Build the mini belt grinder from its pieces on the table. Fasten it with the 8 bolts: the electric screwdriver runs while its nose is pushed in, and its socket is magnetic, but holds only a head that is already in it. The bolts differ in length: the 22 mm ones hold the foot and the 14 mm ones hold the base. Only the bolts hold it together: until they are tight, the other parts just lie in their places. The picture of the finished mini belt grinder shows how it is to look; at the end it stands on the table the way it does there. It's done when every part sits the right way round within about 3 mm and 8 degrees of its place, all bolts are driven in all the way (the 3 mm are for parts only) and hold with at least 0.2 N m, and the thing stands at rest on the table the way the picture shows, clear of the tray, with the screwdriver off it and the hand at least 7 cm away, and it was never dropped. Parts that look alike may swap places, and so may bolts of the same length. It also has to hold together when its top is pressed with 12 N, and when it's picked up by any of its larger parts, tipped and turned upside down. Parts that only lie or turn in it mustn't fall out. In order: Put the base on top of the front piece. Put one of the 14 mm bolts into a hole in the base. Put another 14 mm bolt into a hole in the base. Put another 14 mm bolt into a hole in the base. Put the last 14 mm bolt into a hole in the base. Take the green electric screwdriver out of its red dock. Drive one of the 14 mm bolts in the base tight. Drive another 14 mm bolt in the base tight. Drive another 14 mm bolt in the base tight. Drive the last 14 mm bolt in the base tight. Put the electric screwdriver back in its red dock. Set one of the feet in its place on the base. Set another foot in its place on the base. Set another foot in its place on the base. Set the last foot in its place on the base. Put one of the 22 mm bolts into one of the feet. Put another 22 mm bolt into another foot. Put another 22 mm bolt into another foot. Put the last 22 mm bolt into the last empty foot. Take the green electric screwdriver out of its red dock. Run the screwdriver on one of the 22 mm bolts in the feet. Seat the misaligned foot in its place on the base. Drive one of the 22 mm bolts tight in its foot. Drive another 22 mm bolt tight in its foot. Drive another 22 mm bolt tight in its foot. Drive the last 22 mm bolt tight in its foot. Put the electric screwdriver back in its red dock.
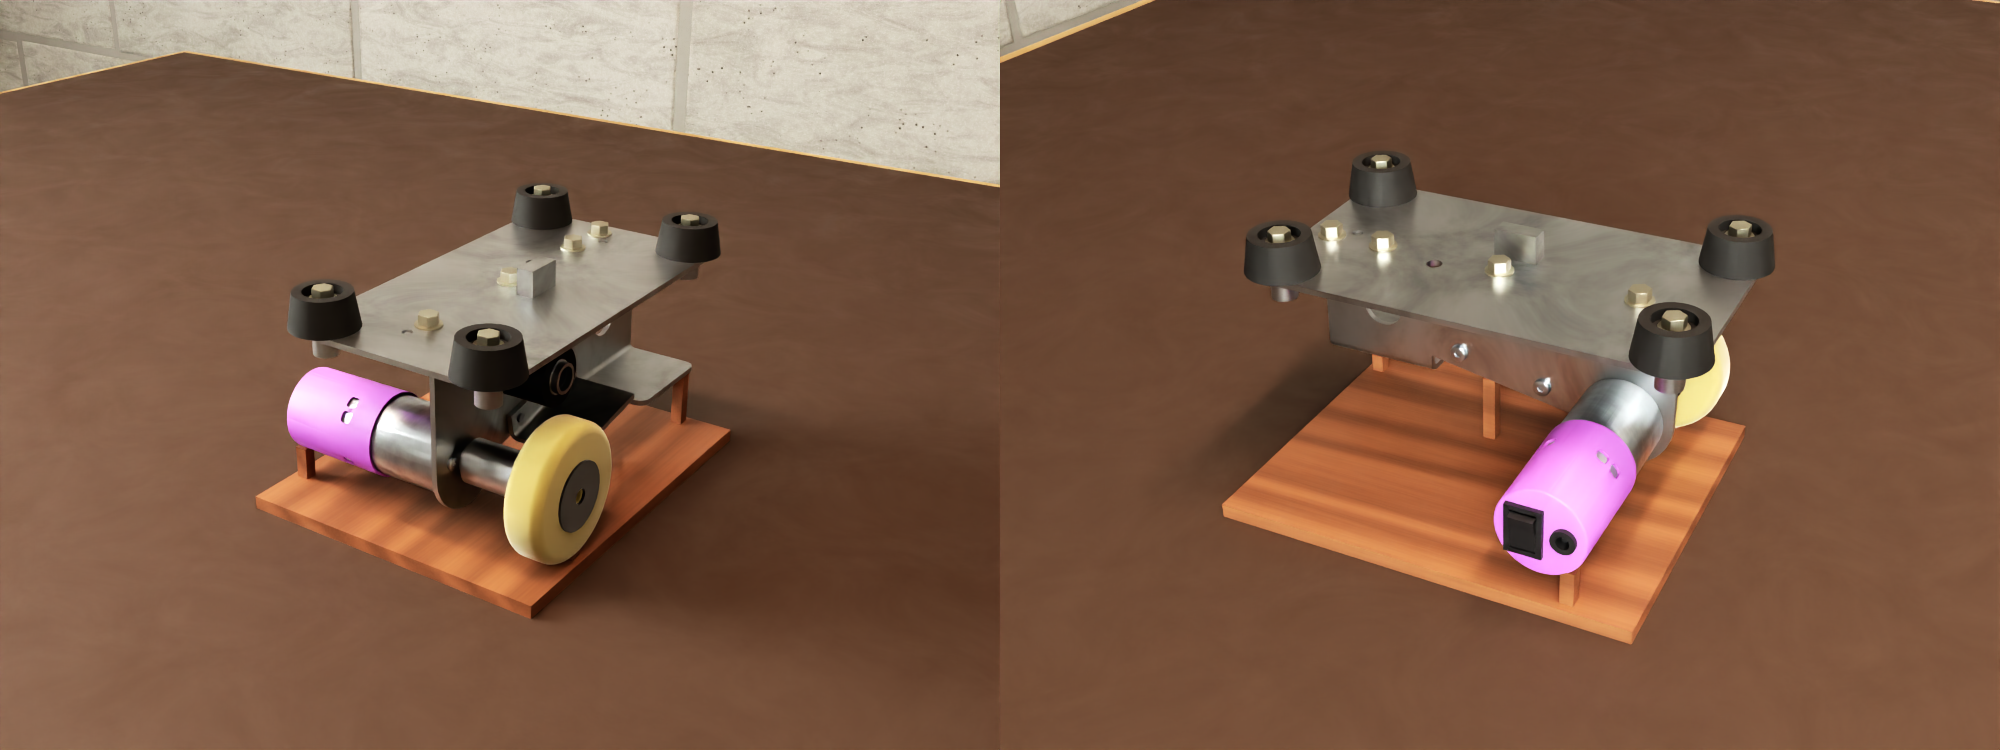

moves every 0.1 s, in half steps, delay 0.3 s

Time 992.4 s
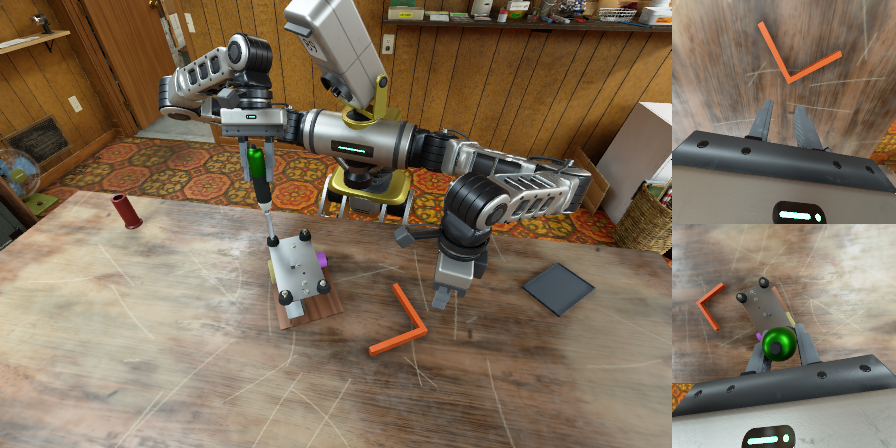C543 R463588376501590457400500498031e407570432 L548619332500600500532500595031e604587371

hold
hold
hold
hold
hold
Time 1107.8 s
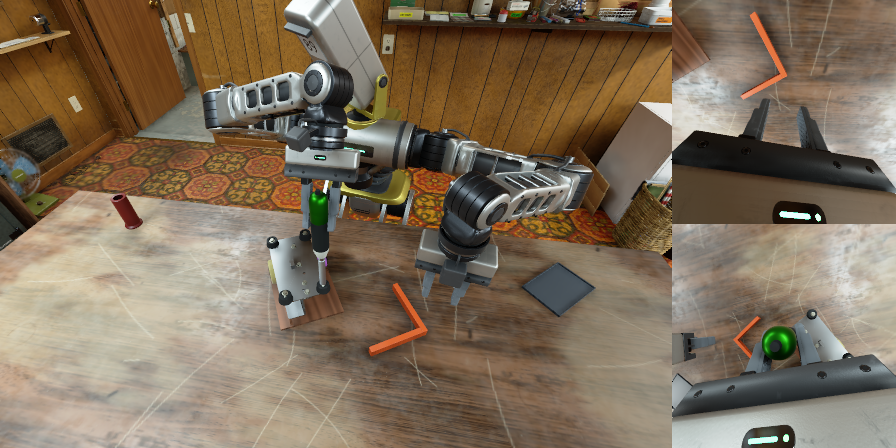C543 R494590345493589455401500515031e443567408 L548619332500600500595500468039e604586371

hold
R501506498
hold
R501508498
hold
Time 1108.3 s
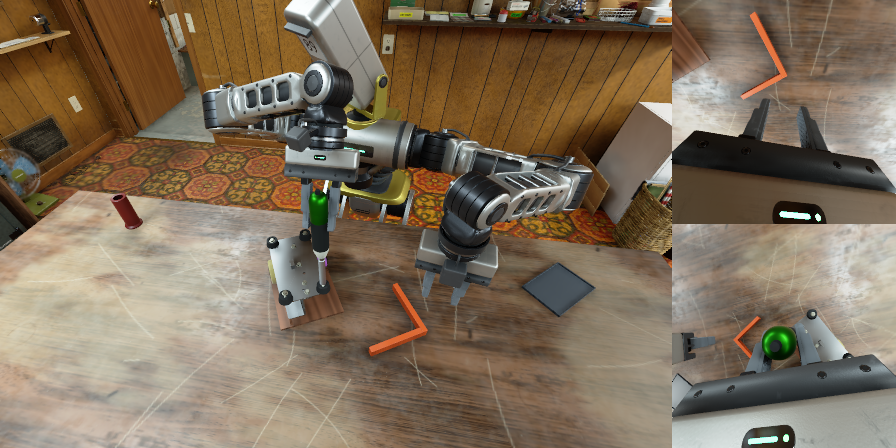C543 R494590345493589455401500515031e442567408 L548619332500600500595500468039e604586371

R500508500
hold
hold
R503510500
hold
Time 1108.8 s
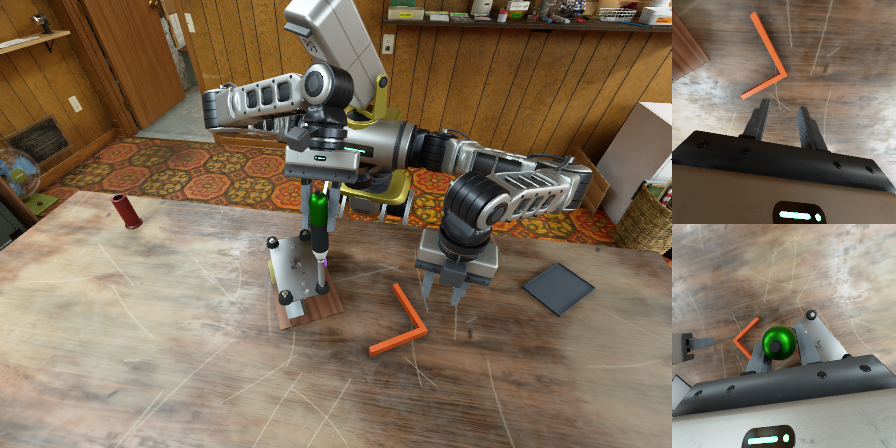C543 R494590345492589454401499515031e442567408 L548619332500600500595500468039e604586371

R501508498
hold
hold
hold
hold
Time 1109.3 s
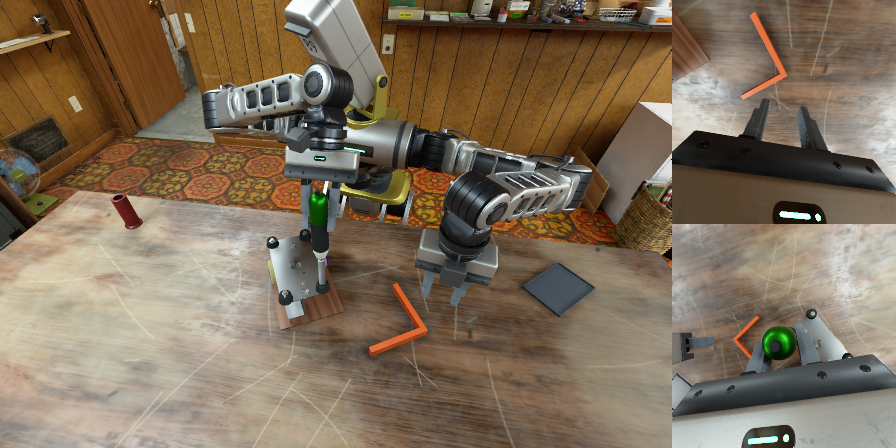C543 R494590345493589455401500515031e442567408 L548619332500600500595500468039e604586371

hold
hold
hold
hold
R503504500
